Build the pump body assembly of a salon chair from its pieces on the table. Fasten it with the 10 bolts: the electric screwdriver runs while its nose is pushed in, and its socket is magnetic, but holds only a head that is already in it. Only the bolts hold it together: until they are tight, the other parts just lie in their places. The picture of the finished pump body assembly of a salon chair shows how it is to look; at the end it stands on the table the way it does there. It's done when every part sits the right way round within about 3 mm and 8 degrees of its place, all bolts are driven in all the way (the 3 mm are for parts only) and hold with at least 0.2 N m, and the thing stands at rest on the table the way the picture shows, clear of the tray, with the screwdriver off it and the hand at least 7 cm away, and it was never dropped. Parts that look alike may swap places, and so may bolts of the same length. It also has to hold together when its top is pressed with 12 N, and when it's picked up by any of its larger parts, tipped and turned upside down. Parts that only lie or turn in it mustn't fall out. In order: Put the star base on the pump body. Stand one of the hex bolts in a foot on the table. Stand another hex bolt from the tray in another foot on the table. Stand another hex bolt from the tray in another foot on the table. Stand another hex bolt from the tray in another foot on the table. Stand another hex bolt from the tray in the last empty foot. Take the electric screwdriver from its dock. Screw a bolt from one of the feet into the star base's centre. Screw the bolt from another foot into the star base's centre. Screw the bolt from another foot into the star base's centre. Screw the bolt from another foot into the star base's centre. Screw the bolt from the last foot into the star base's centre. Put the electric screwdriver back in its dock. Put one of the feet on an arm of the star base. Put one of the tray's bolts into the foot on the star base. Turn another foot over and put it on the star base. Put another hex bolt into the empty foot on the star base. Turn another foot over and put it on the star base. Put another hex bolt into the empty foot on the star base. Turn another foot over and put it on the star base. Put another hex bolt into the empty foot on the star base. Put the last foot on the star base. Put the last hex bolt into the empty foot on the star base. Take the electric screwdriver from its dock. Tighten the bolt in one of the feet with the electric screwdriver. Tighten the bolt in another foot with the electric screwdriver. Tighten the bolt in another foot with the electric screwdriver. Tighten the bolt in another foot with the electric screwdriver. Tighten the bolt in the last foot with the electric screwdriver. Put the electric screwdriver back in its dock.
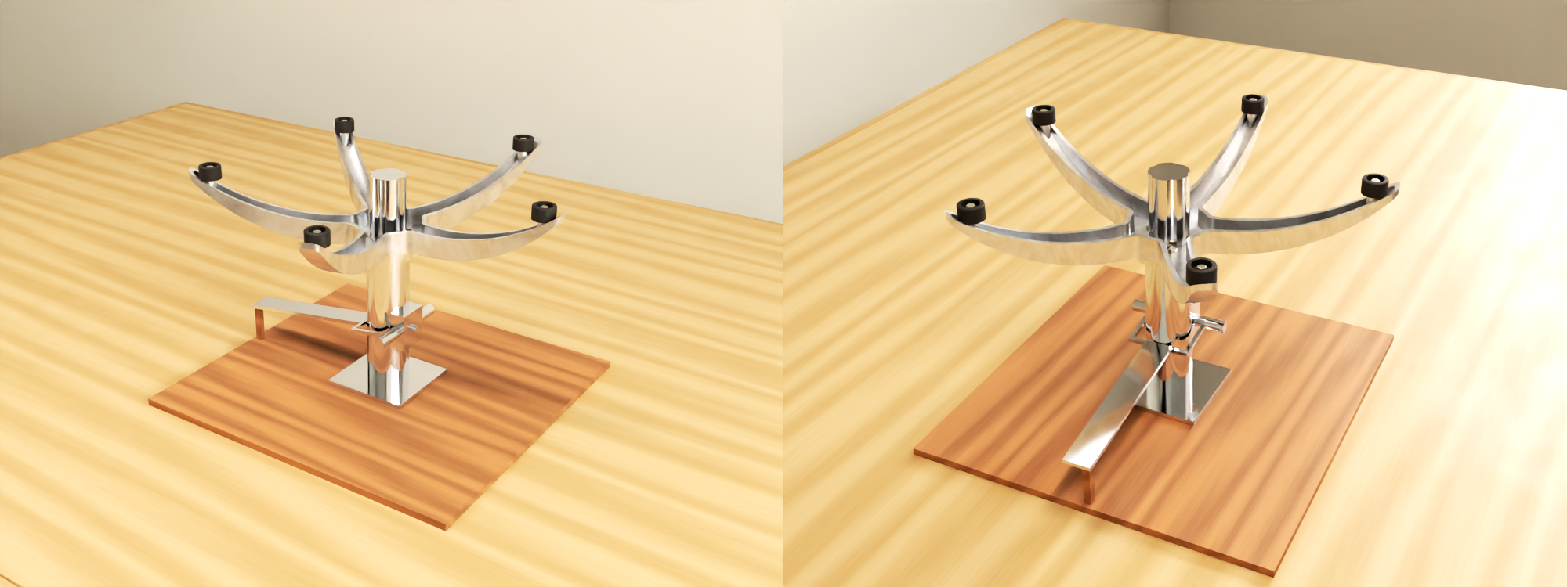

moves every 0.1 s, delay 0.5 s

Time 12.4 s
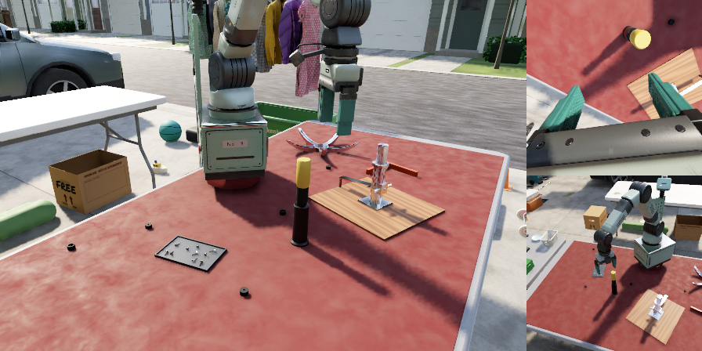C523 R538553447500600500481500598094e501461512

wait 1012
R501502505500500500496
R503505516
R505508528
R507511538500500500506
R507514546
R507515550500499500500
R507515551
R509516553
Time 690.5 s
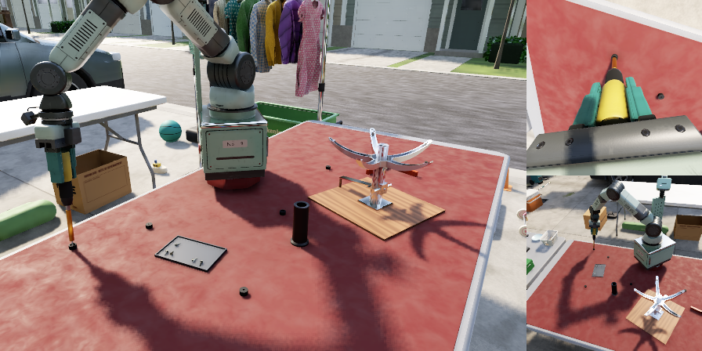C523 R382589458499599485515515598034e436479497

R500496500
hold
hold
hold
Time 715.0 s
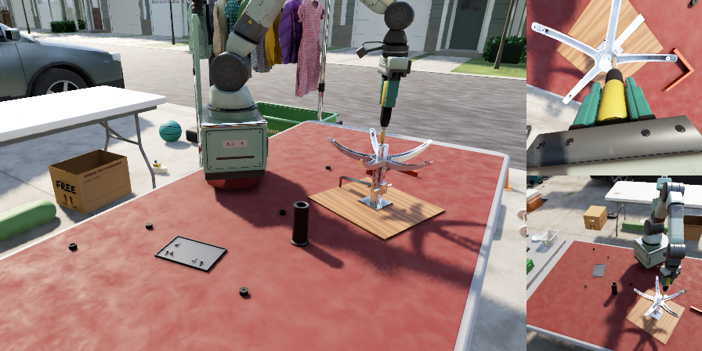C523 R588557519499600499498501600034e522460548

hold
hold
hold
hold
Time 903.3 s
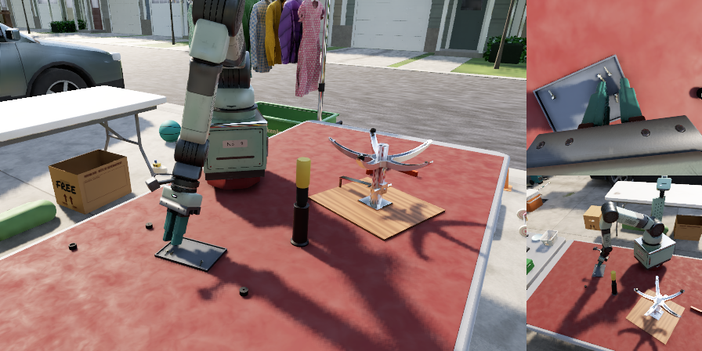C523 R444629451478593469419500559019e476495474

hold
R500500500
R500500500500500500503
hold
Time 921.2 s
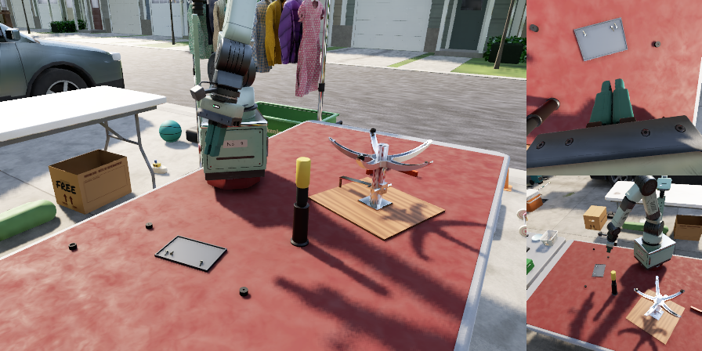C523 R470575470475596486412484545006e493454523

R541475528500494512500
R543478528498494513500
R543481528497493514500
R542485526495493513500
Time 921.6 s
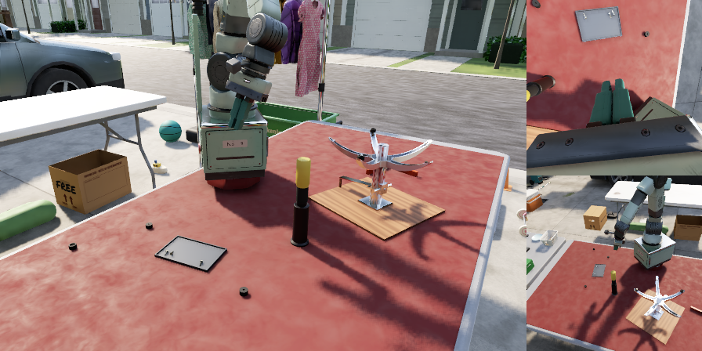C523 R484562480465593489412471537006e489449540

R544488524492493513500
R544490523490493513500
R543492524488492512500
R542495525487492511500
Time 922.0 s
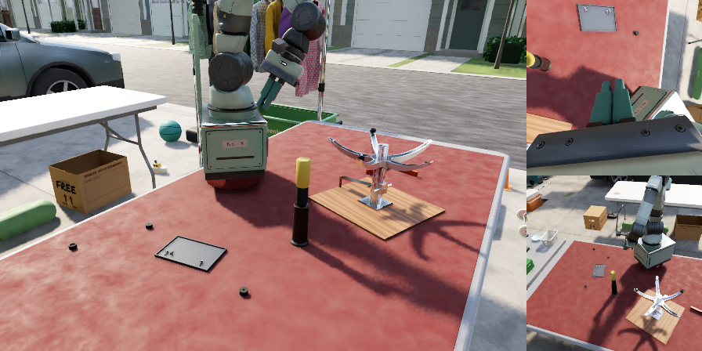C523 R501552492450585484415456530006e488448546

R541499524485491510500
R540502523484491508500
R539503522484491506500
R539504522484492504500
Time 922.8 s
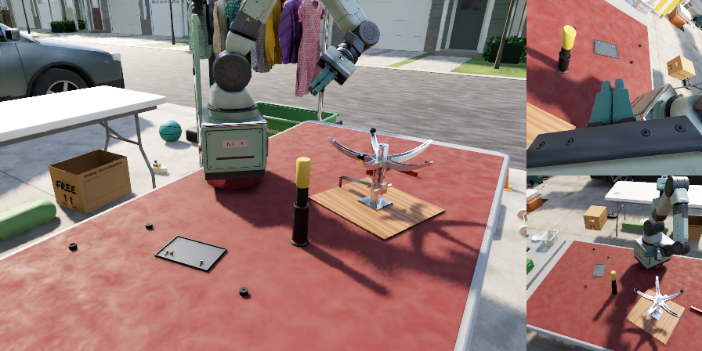C523 R536546513436554446425441531006e515456557

R535507518483490498500
R535508518483490497500
R534510519483490496500
R533511519484490495500
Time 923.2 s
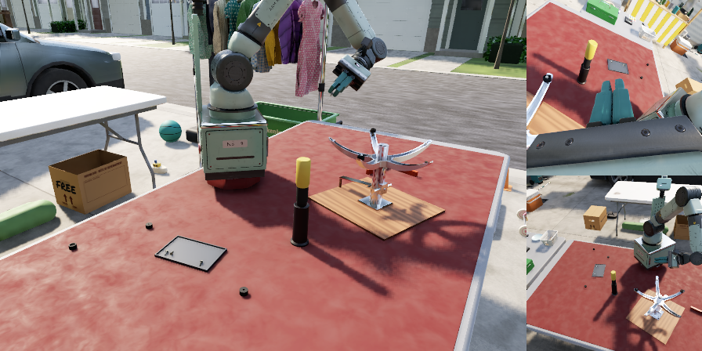C523 R552548522442536427423447535006e529465568

R533512518484489495500
R531512517484489494500
R531513518485489493500
R531514518485489492500
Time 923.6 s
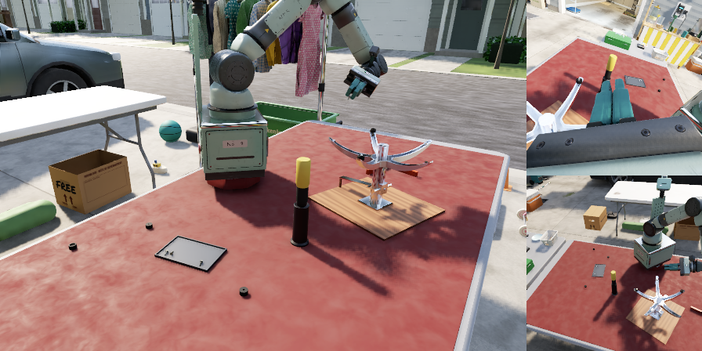C523 R566551530454519413416458536006e539477579

R531516518486489491500
R529518517487489491500
R526519514488490491500
R522521512490491493500
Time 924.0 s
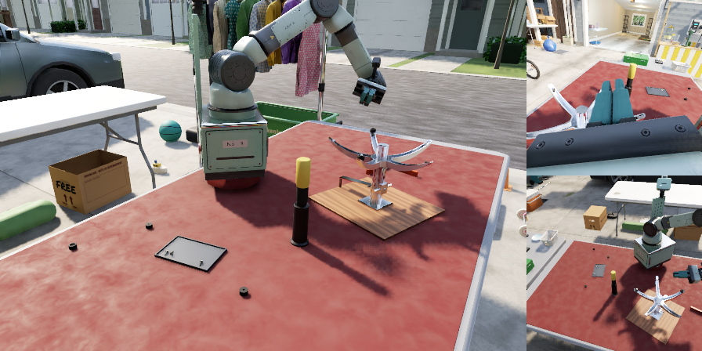C523 R579556538468501405408474531006e545491590

R515522509493494495500
R510521506496496497500
R505518503498498498500
R502514501
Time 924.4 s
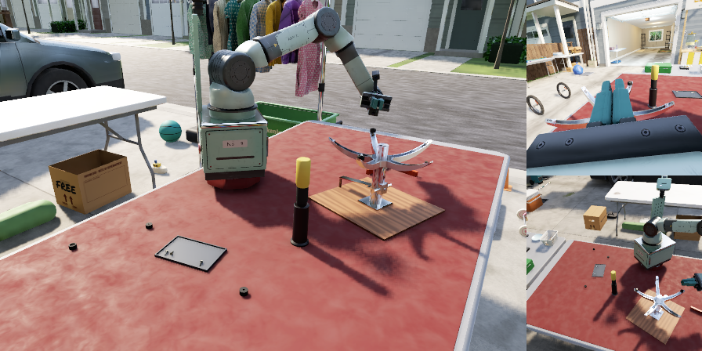C523 R592563545482486403402491520006e549507599

R500510500
R500505499
hold
hold
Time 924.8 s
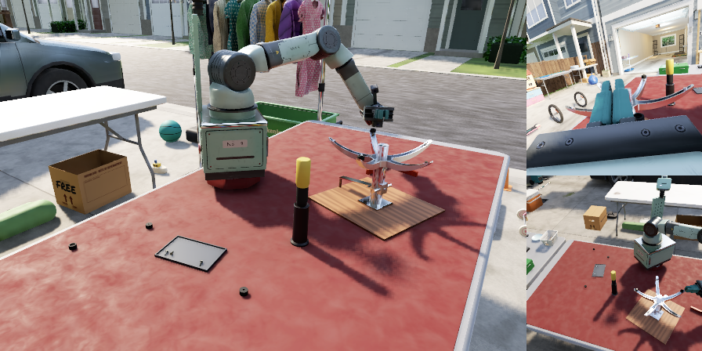C523 R597572549488478403401499512006e552521603

hold
hold
hold
hold
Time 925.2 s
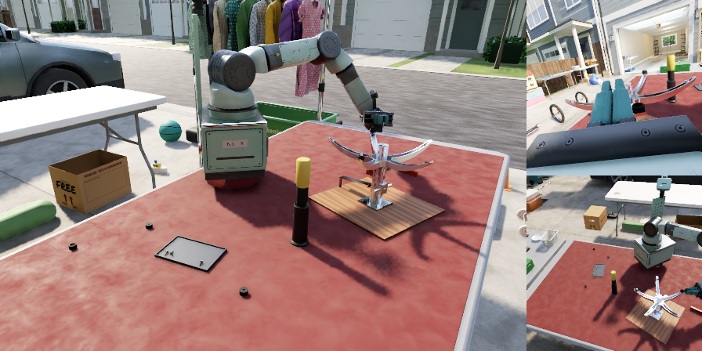C523 R598575549488478403401500512006e552525603

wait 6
R498500501
R497500501
R495500501e500496499
R494500501
R494500501
R495500501
R495500500
R495500500
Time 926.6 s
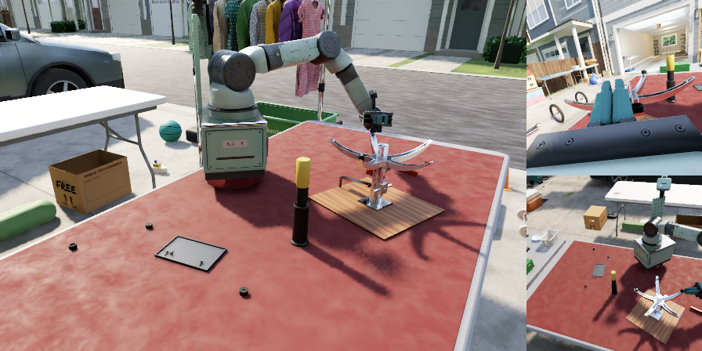C523 R597575549488478403401500512006e552525603

R494501500
R494501501
R494500501
R494500501
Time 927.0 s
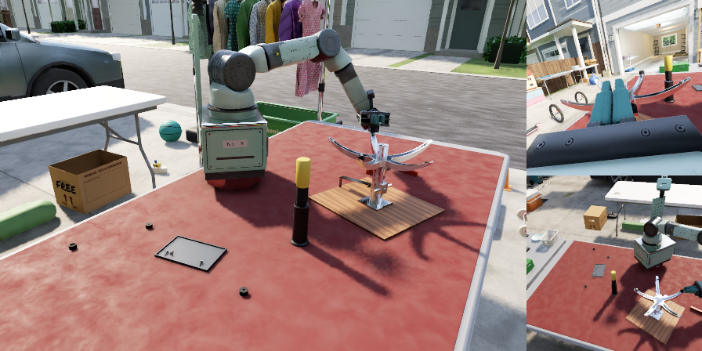C523 R595575549488478403401500512006e552524603

R495501501
R497502501
R498503500
R499503500
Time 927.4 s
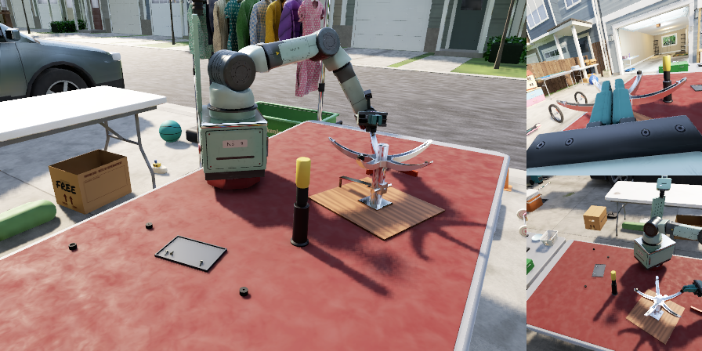C523 R592576549488478403401500512006e551523604

R499503500
R499503500
R500503500
R500503500
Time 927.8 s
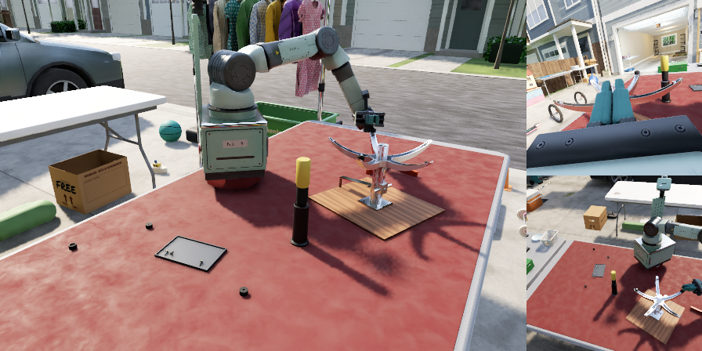C523 R590576550488478403401500512006e551522605

R500503500
hold
R501502500
hold
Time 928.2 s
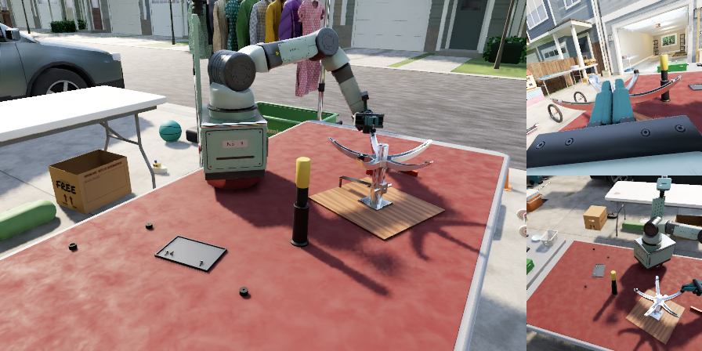C523 R590577550488478403401500512006e551523605

R500500500
hold
hold
hold
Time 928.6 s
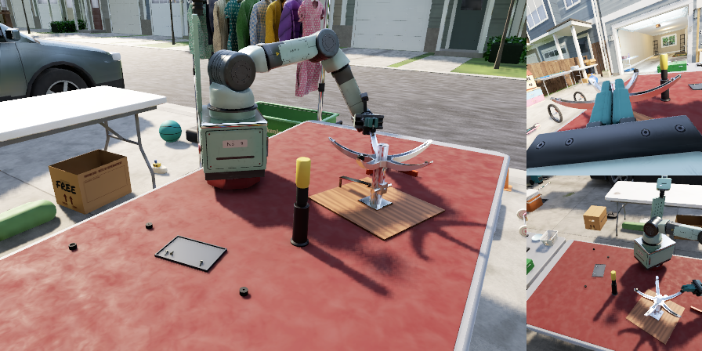C523 R590578550488478403401500512006e551524605

hold
hold
hold
hold
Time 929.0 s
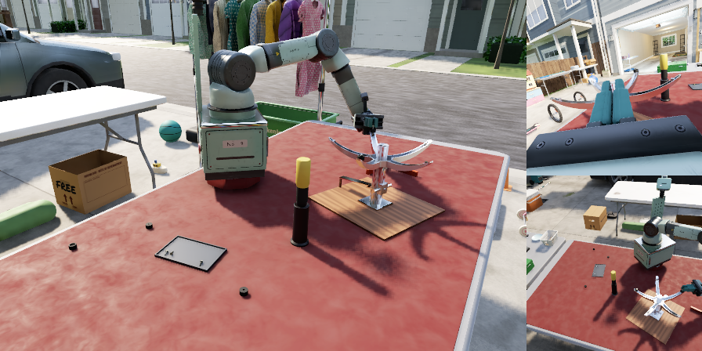C523 R590578550488478403401500512006e551524605

hold
hold
hold
R501500500
hold
R501499500
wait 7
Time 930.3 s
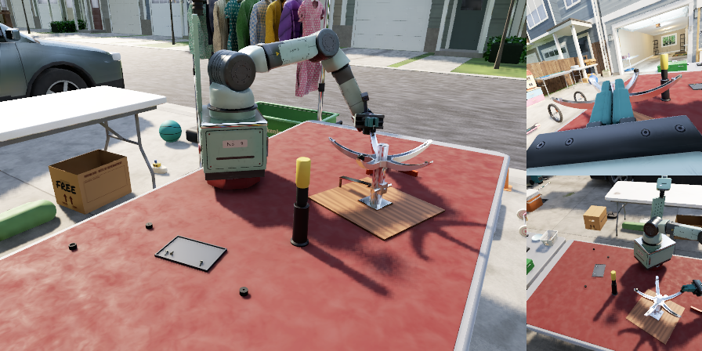C523 R590578550488478403401500512006e551524605

hold
hold
hold
hold
R499500500
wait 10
R500501500
R501502500
R501502500
R500502500
hold
hold
hold
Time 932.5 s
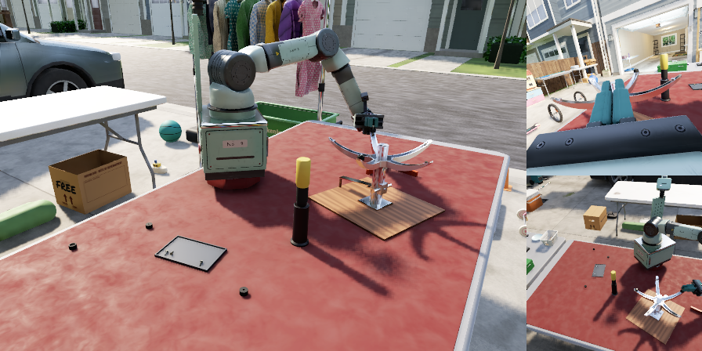C523 R590578550488478403401500512006e551523605

hold
hold
R500500500500500500514
R500500500500500500508
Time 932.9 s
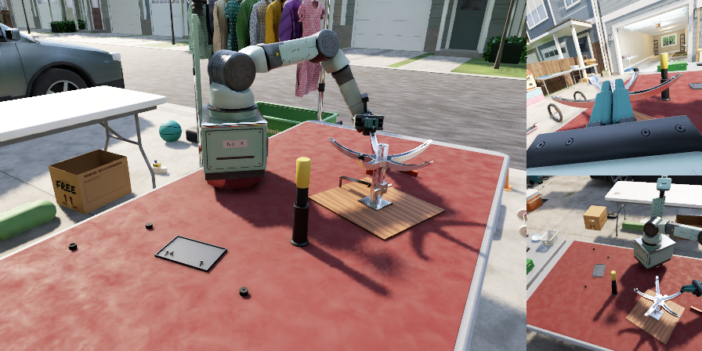C523 R590579550488478403401500512006e551524605

hold
hold
hold
hold
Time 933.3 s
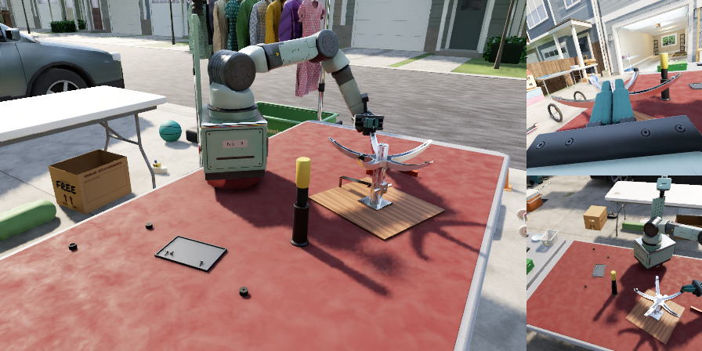C523 R590579550488478403401500512006e551524605

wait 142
R500498500
R500494500
R500488500
R500480500
R499472500500500500522
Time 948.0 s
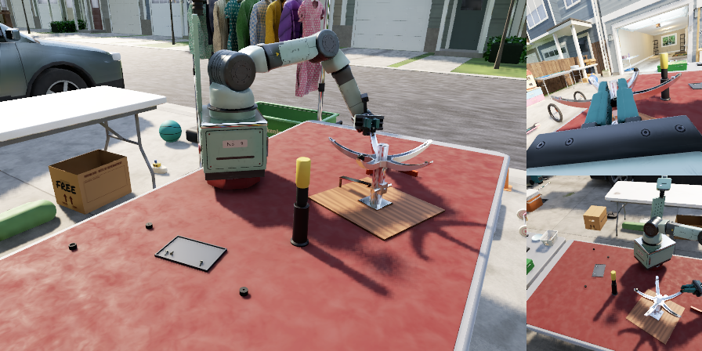C523 R590579550488478403401500512014e551524605

R499462500
R498456498500501500500
R497454496501503499500e485466501
R494456493502506498500
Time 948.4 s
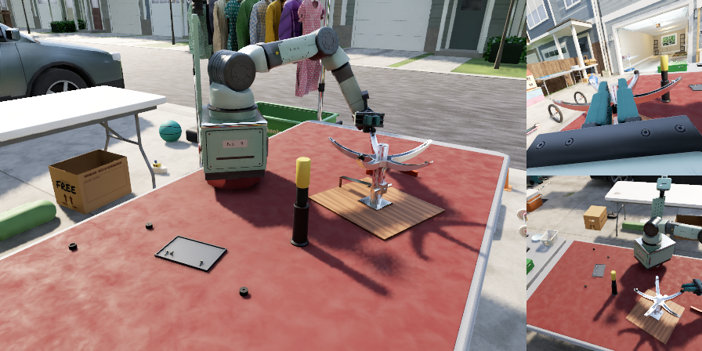C523 R590575550488478403401500512014e551522605

R489463489503509497500
R485473484504512496500
R481481481505515494500
R479488479506517493500
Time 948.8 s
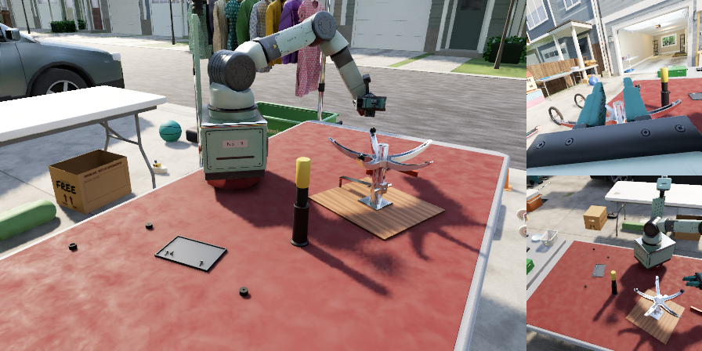C523 R590560549488478403401500513035e547510604

R478493479505518493500
R478496479505518493500
R480499481505517493500
R480499480504518493500
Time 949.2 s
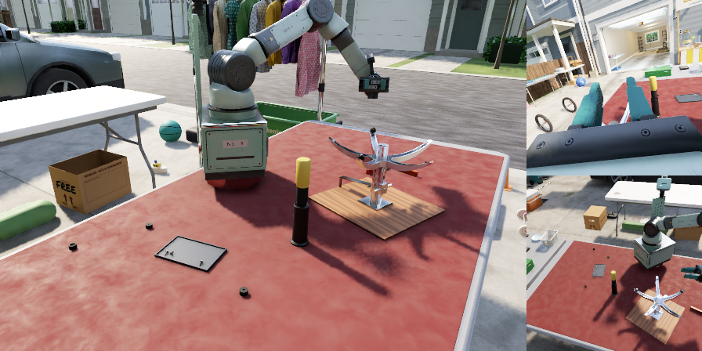C523 R585545544473484405404504527036e543498601

R479499480504518493500
R479500480503518493500
R480501481503518493500
R481502482503518493500e504497481
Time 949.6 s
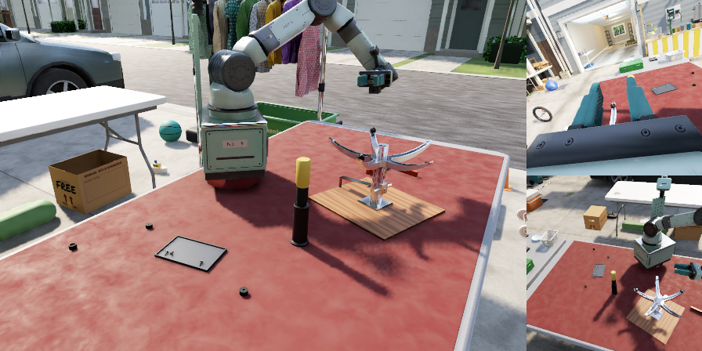C523 R576543535449495414414510550036e545492593

R481502481503518492500
R481502482502518493500
R482502482502518493500
R482503482502519493500
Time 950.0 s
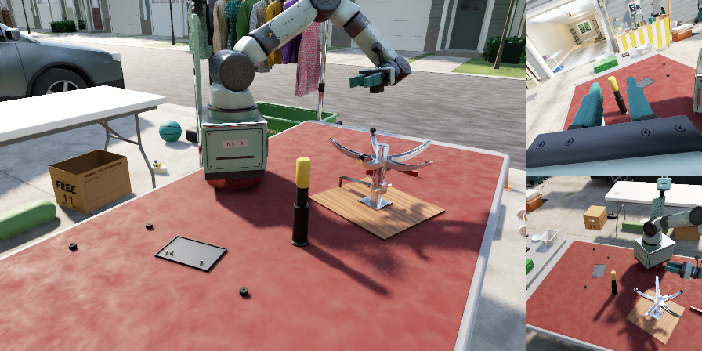C523 R567543527429505429431515571036e547489584

R483503483501518493500
R483502482500519494500
R483502483500519494500
R483503483501518494500
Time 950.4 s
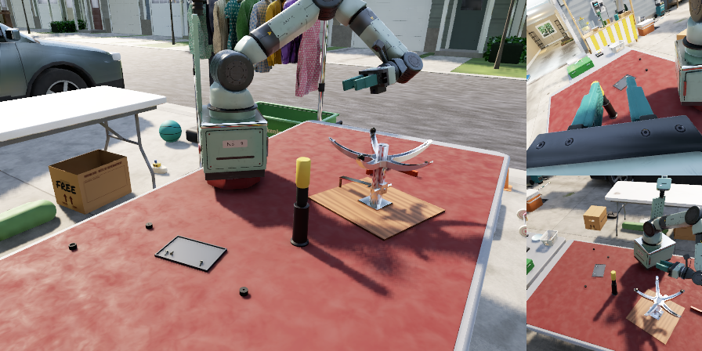C523 R559544519415516450453518586036e548487576

R484502483501518494500
R485502483500519494500
R485503483500519494500
R484504483500519494500
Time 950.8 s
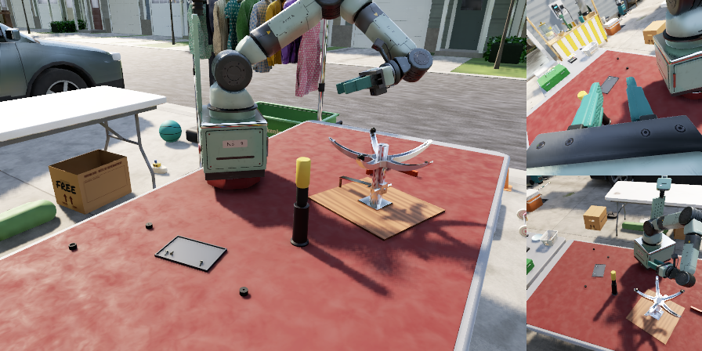C523 R552545511406525475480520596036e550486565

R485505483499519495500
R486505483499519495500
R487504483499519496500
R487503482499519496500
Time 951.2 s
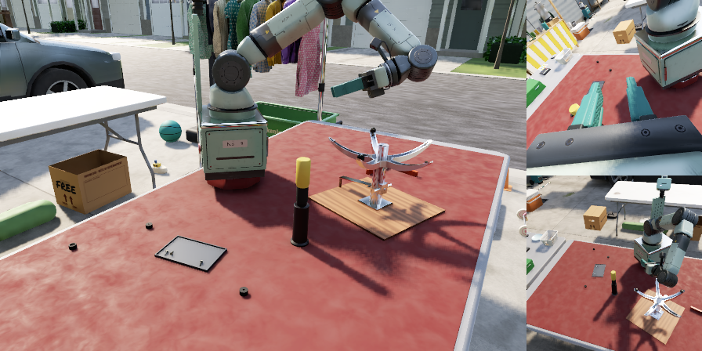C523 R546546504406533500507520598036e550485554

R487503483499518495500
R486503483499519495500
R487504483499519496500
R487505483499519496500
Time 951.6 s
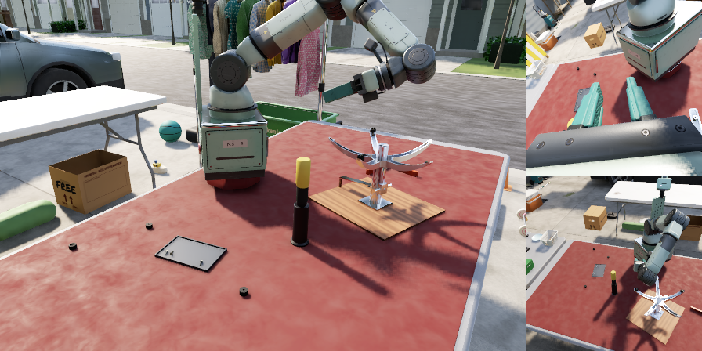C523 R540548497412540525535519592036e549486543

R487505484499518496500
R487504484499519497500
R488504483499519497500e482500468
R489504482499519497500e471494463
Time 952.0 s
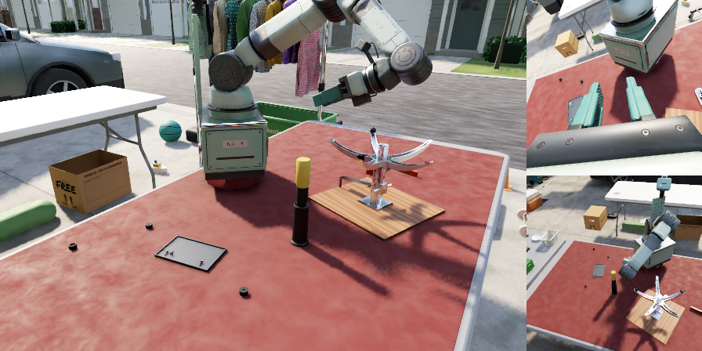C523 R534549490425546547560517578036e547487531

R488505481499520497500e464492461
R489505482499519497500e465494465
R489505481499519497500e466497468
R490504481499519497500e467499471
